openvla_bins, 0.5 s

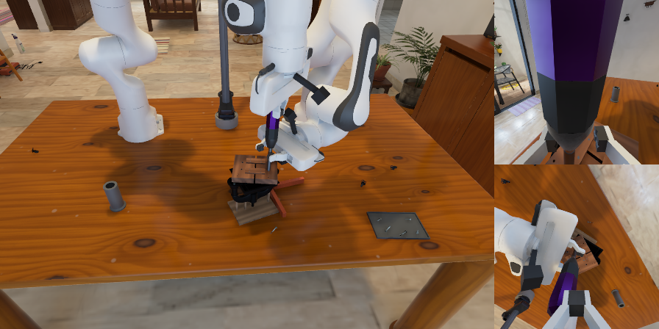R 74 -124 678, -1 78 63, -56 52 -65, 0. L 52 -34 776, -85 31 -43, -53 -52 67, 40. Camera 669, 1 -78 -63

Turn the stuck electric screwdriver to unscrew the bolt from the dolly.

128 128 128 128 128 128 0 128 128 128 128 128 128 126
